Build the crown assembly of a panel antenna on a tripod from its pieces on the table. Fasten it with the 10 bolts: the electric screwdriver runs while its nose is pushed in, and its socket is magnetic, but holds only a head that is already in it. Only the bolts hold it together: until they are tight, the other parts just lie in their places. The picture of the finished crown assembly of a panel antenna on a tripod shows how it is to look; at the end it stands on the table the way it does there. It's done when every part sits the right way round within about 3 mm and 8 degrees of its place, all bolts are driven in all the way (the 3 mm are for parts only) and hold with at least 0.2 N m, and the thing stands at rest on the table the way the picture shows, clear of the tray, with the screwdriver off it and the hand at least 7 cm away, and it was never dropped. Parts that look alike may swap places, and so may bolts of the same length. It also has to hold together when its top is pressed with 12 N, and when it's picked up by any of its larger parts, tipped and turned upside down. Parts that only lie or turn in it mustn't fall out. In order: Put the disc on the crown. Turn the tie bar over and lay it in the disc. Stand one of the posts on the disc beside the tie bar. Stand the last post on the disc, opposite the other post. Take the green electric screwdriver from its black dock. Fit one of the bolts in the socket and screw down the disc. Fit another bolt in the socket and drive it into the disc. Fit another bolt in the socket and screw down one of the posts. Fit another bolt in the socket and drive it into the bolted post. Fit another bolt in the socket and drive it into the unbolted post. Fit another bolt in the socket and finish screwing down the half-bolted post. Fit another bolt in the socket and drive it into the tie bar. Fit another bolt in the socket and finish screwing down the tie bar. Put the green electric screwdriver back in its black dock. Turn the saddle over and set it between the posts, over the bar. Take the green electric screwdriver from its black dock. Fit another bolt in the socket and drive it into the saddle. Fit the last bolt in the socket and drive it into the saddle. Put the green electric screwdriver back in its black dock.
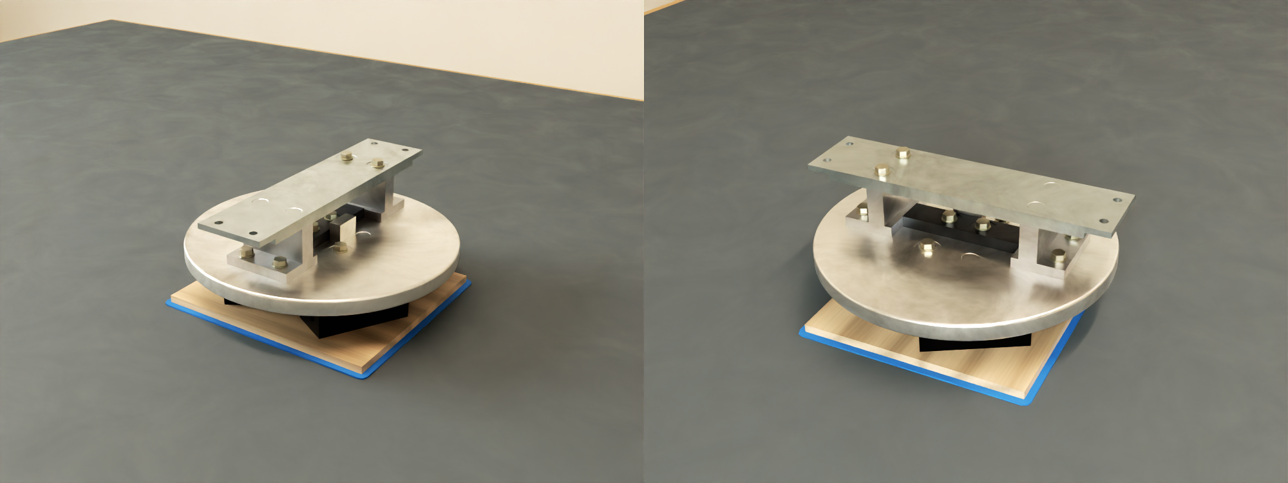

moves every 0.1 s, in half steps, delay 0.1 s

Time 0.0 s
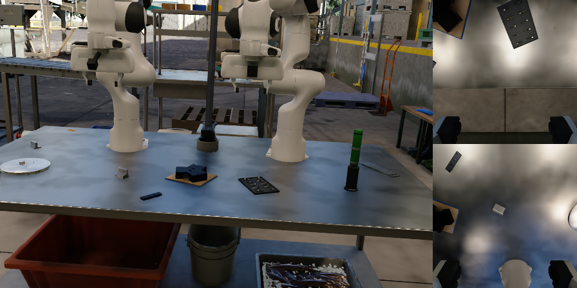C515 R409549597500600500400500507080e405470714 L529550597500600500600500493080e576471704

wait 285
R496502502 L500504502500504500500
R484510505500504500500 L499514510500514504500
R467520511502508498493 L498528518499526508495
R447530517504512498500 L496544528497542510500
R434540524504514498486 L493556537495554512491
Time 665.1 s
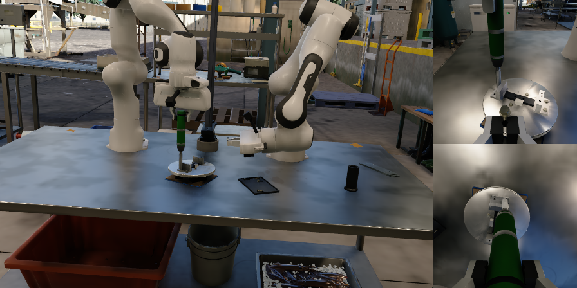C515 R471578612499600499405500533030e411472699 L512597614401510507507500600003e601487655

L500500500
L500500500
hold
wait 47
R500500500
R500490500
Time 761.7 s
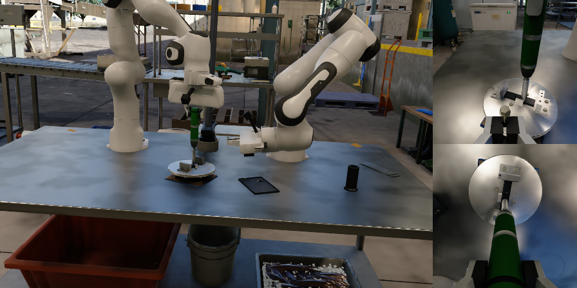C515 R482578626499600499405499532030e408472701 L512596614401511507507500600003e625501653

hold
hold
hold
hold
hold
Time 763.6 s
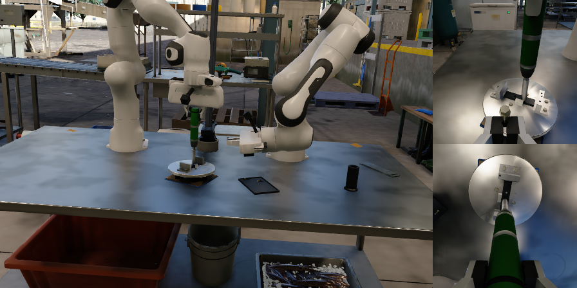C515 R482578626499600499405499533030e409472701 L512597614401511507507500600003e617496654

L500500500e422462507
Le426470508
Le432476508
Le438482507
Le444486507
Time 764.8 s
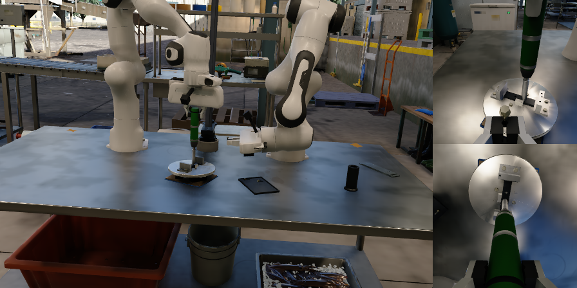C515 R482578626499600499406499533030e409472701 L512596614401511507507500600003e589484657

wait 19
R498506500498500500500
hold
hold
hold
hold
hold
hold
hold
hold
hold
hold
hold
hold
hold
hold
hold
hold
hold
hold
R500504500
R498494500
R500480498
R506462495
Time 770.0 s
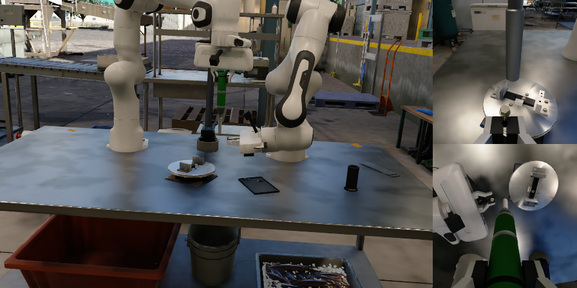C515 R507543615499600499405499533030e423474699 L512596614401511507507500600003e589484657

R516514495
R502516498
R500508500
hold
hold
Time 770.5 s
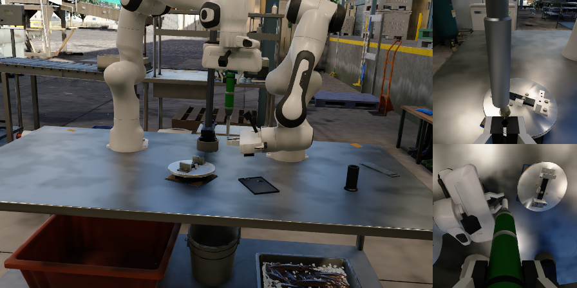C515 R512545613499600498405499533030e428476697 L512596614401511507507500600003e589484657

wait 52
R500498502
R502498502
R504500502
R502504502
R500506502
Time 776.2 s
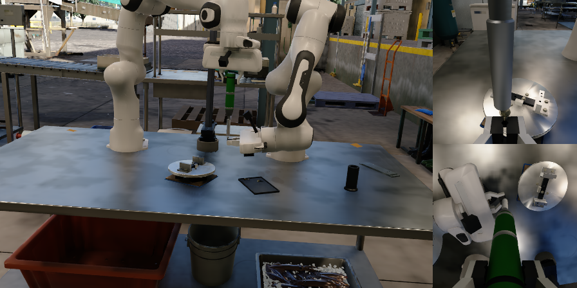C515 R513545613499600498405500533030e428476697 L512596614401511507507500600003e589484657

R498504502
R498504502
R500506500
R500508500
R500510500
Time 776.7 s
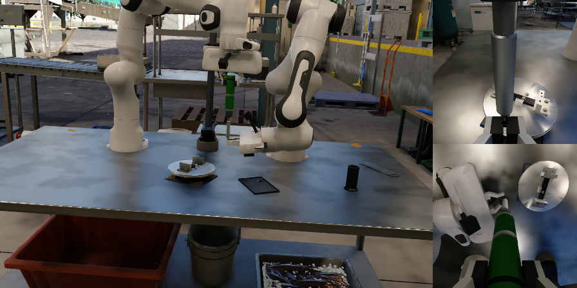C515 R513547613499600498405500533030e428476697 L512597614401511507507500600003e589484657

R500512500
R500514502
R500514502
R500514502
R500514500 L500494500500500502500
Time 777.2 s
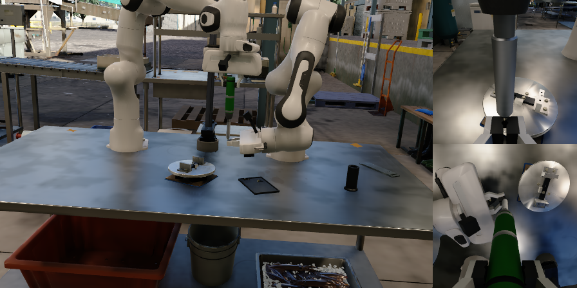C515 R513548613499600498405500533030e428476697 L512597614401512507507500600003e589484657

R498514500
R498512500
R498512500
R498512500 L500498500
hold
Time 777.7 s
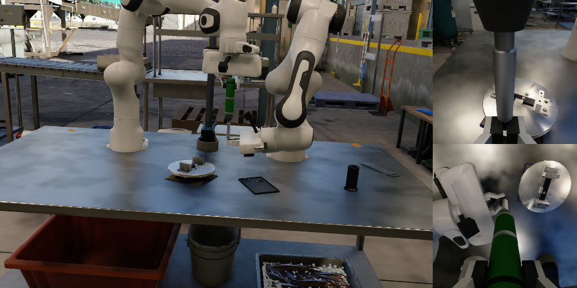C515 R512549613499600498405500532030e428476697 L512597614401511507507500600003e589484657

R500508500
R500502502
R500500502
hold
hold
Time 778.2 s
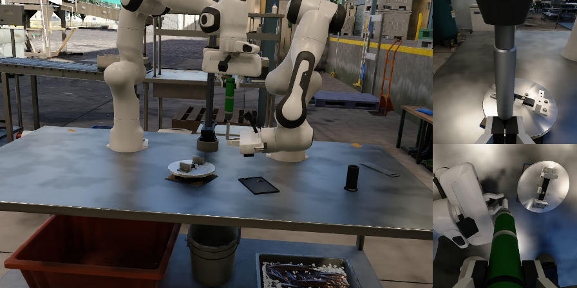C515 R512548613499600498405499533030e428476697 L512597614401511507507500600002e589484657

hold
hold
hold
hold
hold
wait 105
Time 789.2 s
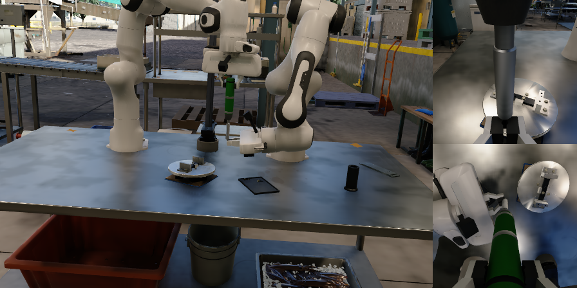C515 R512549613499600498405499533030e428476697 L512597614401511507507500600003e589484657

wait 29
L498498500500500500515
L498498500500500500508
hold
L500498500
R498504500 L502498500
R488502503 L508498499
R472502504 L516496499
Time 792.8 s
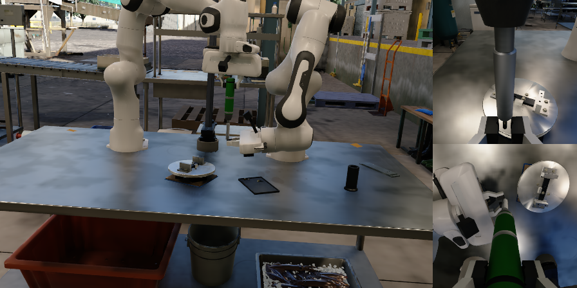C515 R512549613499600498405499533030e428476697 L512597614401511507507500600011e589484657

R453508508 L528496498
R439512513 L542498500500500498503
R427522518 L565500508501500492500
R420534523 L584500519503500486506
R418542527e427490512 L595500528502498482500
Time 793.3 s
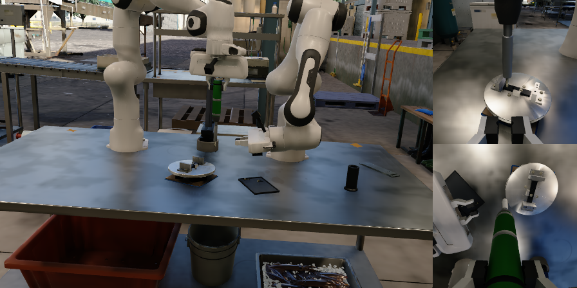C515 R499552616499600498405500533030e417473700 L521596615401513507507499600014e591482661

R420544529 L597502534502498480503
R434550524 L599506536504498476500
R451552514 L599508534504498476504
R474544506 L597504536504498474500
R490530499 L598500540504498474503
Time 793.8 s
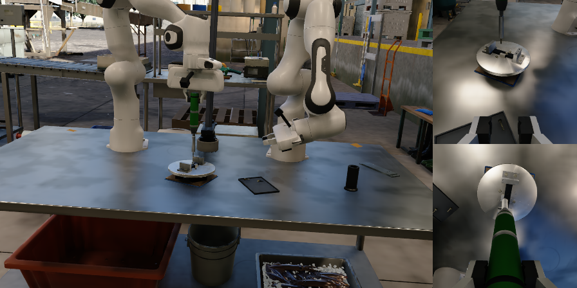C515 R481565622499600498405500533030e402471703 L547597623405532505504496600024e589475676

R500516496 L600500540504498474500
R500506498 L602502539504498474503
L602504539504498474500
L602506539504496474504
L600504540504496474500
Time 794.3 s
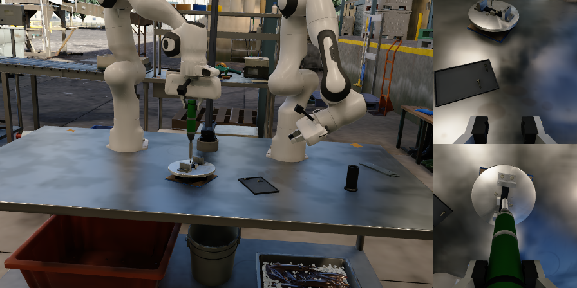C515 R480570622499600498406500533030e404471702 L574597633415553503499492600030e584471691

L600504540504496474503
L602506541504496474500
L604510543504496474504
L606510541504496474500
L606508537502494474503
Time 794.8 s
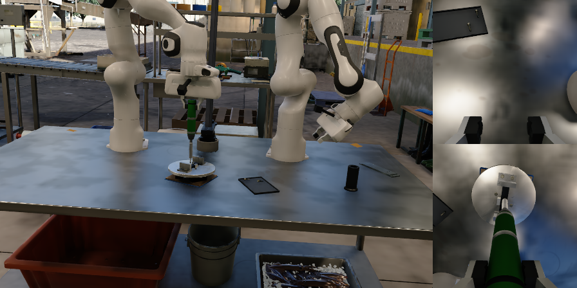C515 R480570622499600498406500533030e404471702 L600598644429570501492490599041e582470698

L605502535502494474500
L607498533502494472503
L605500535502494472500
L604504537502494474504
L602506537502494474500
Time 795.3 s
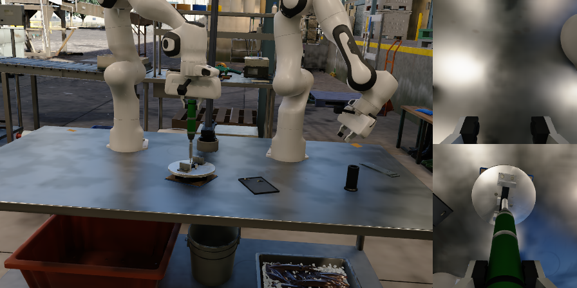C515 R480570622499600498406500533030e404471702 L628599654447585498484492598047e584470700

L604504537502494474503
L604504537502492472500
L602504537500492472503
L591502534500494476500
L579498529500494478500
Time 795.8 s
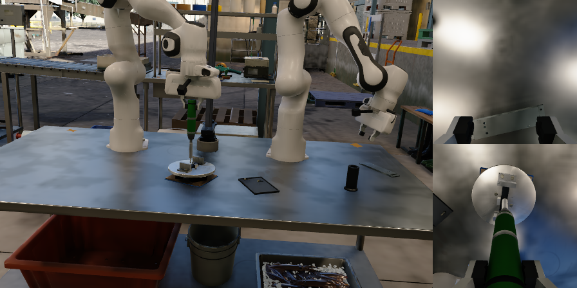C515 R480570622499600498406500533030e404471702 L655600664467594496476496597057e590471699

L560498523500494482500
L544496516499496488500
L525498510
L510498503500500496504
L502500500
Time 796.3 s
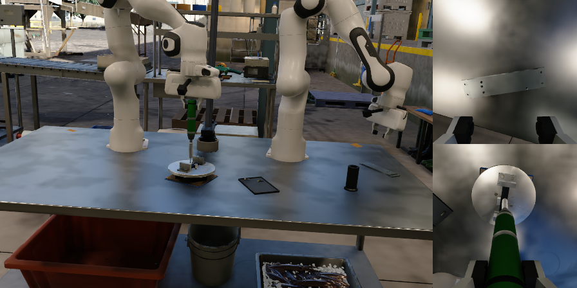C515 R480570622499600498406500533030e404471702 L669599670479598494472500596057e594471699

hold
hold
L500500500500500500504
L500500500500500500504
L500500500500500500497
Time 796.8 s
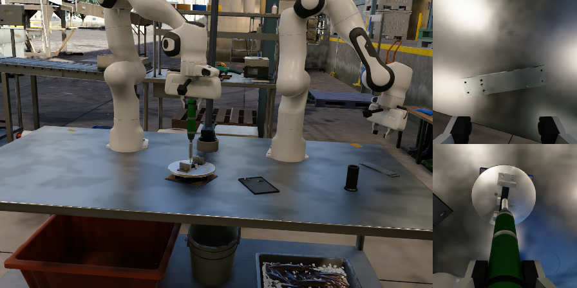C515 R480570622499600498406500533030e404471702 L669599670480598494473500596061e594471699

hold
hold
hold
hold
hold
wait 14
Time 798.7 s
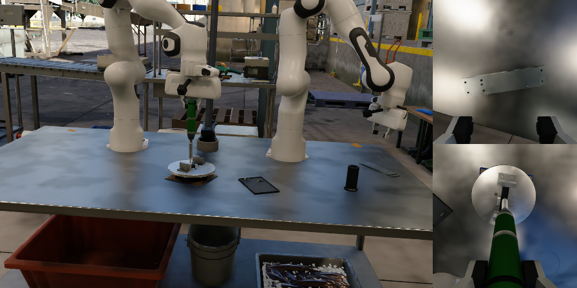C515 R480570622499600498406500533030e404471702 L669599670480598494473500596057e594471699

hold
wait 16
R500500500
R500506500
R500510500
R500510498
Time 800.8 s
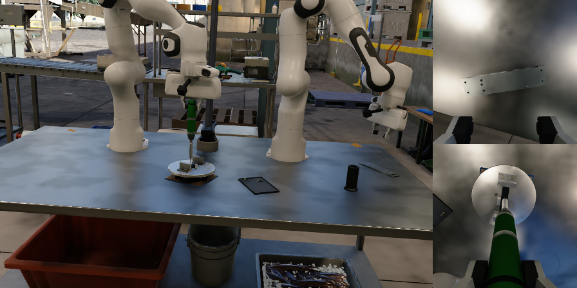C515 R480571622499600498405500533030e404471702 L669599670480598494473500596057e594471699

R500508498
R500506500
R500504500
R500504500
R500504500
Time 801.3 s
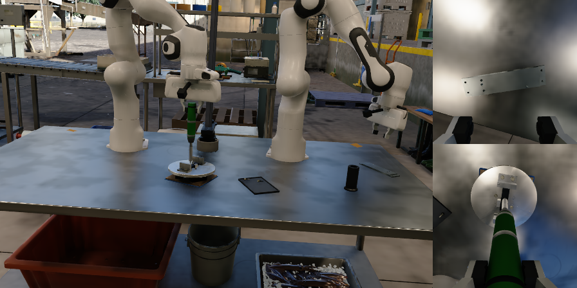C515 R480573622499600498405500533030e406471702 L669599670480598494473500596057e594471699

R500504500
R500504500
hold
hold
hold
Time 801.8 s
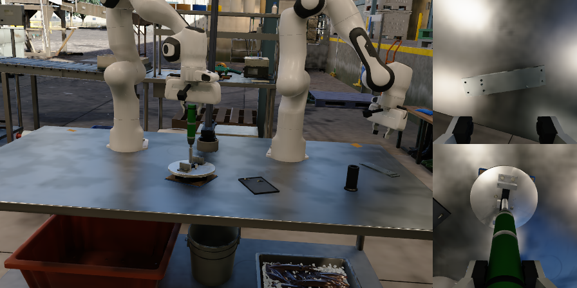C515 R480574622499600498406500533030e407471701 L669599670480598494473500596057e594471699

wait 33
R500500500
R498502500
R498504500
R498506500
R500506500
R500506500
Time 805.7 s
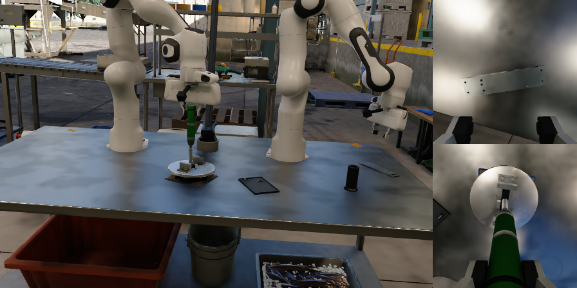C515 R480575622499600498406500533030e407472701 L669599670480598494473500596057e594471699

hold
hold
hold
R500504500
hold
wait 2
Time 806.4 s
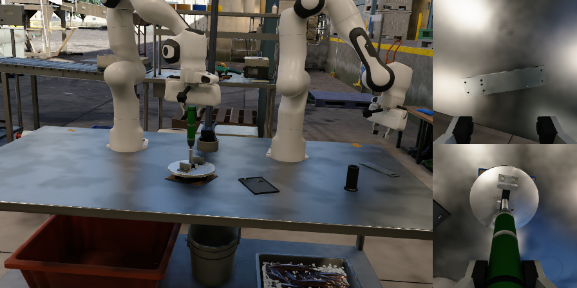C515 R480576622499600498406500533030e408472701 L669599670480598494473500596057e594471699

hold
R500504498
R500506498
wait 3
R498504500
R498506500
R500506500
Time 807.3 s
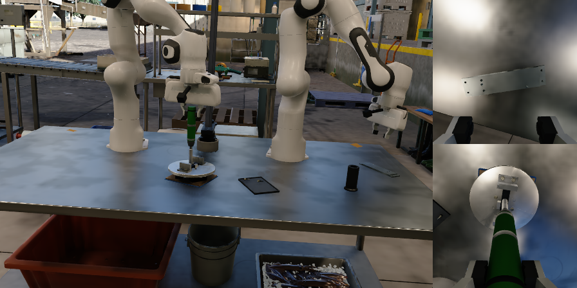C515 R480576622499600499406500533030e408472701 L669599670480598494473500596057e594471699

hold
R500506500
hold
hold
R500506500
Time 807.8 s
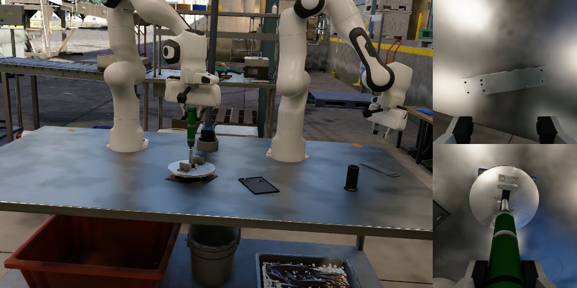C515 R480576622499600499406500533030e408472701 L669599670480598494473500596057e594471699

hold
hold
R500506500
hold
hold
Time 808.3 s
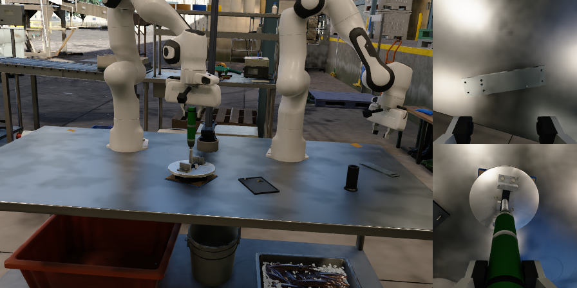C515 R480577622499600499406499533030e409472701 L669599670480598494473500596057e594471699

hold
hold
R500506500
hold
R500506500
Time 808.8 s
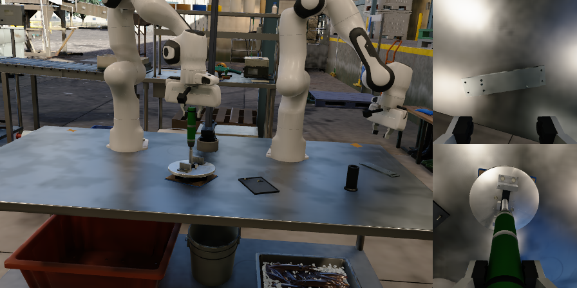C515 R480577622499600499406499533030e409472701 L669599670480598494473500596057e594471699

hold
R498508502
hold
R498508502
hold
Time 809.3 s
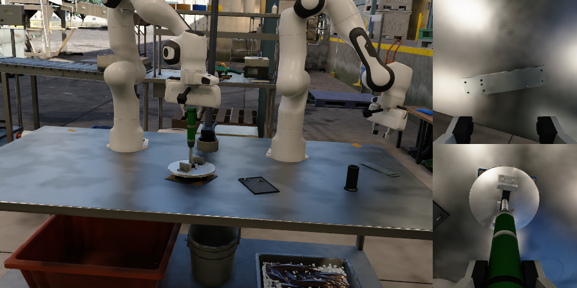C515 R480577622499600498406500533030e409472701 L669599670480598494473500596057e594471699

hold
hold
R500508500
hold
R500508500
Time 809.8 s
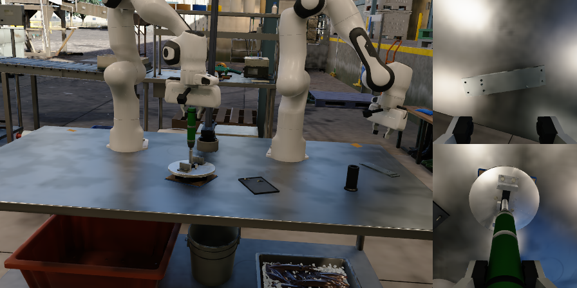C515 R480577622499600498406500533030e409472701 L669599670480598494473500596057e594471699

R500508500
hold
hold
hold
hold
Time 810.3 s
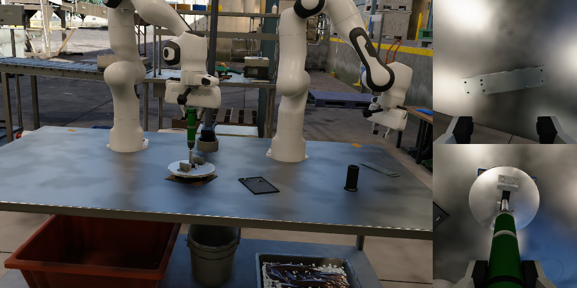C515 R480578622499600498405499533030e409472701 L669599670480598494473500596057e594471699

hold
hold
hold
R498506500
hold
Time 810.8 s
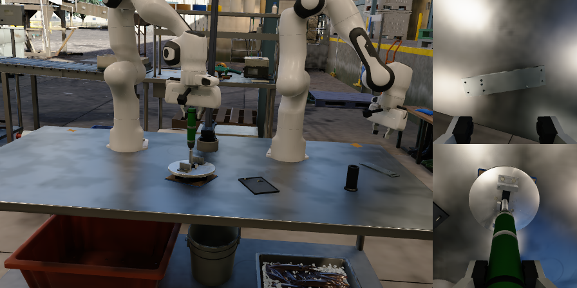C515 R480578622499600498405499533030e409472701 L669599670480598494473500596057e594471699

hold
R500508500
hold
hold
hold
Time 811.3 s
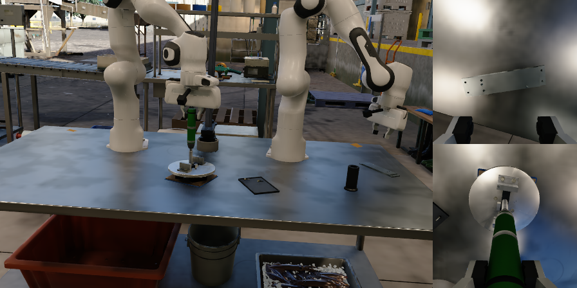C515 R480578622499600499405500533030e410472701 L669599670480598494473500596057e594471699

R500508500
hold
hold
hold
R498508500
hold
